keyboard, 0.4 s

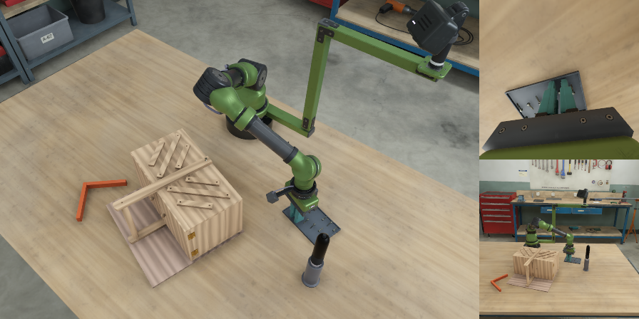R 165 970 619, 0 100 0, -49 0 87, 11. Camera 1745, 0 76 65, 100 0 0

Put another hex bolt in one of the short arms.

> s1 x11
